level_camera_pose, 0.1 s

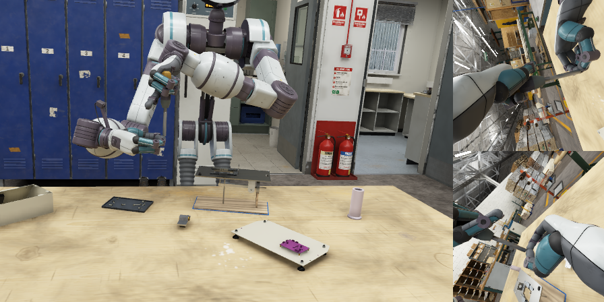R -171 278 1216, 94 2 34, 33 14 -93, 0, tips 24 50 133, 28 64 135, 9 55 86. L -126 133 1174, 63 42 -66, 71 5 70, 0, tips 85 -118 98, 31 -41 87, 8 -44 69. Base. Camera 532, 2 24 97, 100 -6 0
R457570554594502534533514407000t500500500i500500500m500500500 L469533543563542434571505570000t500500500i500500500m500500500 B500500500

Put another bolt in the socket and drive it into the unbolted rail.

R457569554594502534533514407000t501503498i501497498 L469533544563542434571505570000t499500501i501499495m500496499
